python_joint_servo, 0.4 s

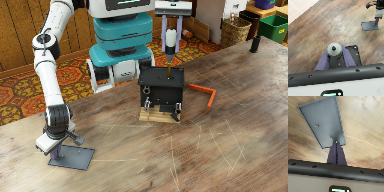R joints 74 29 -87 30 -104 92 -33, 539 -440 18, -28 -20 -94, 59 -81 0, 2. L joints 103 35 -80 118 78 -80 57, 482 41 326, 51 -28 -82, -47 -88 0, 37. Torso joints 350. Base. Camera 1245 -359 798, -73 28 -63, 37 93 -1
right.servo_j([1.290, 0.505, -1.517, 0.527, -1.821, 1.609, -0.582])
right.gripper.move(0.002)
left.servo_j([1.795, 0.614, -1.390, 2.058, 1.366, -1.403, 0.990])
left.gripper.move(0.037)
torso.move(0.350)
base.move(0.000, 0.000, 0.000)

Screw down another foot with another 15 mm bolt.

right.servo_j([1.295, 0.513, -1.516, 0.541, -1.821, 1.615, -0.577])
right.gripper.move(0.000)
left.servo_j([1.792, 0.615, -1.392, 2.064, 1.362, -1.403, 0.994])
left.gripper.move(0.027)
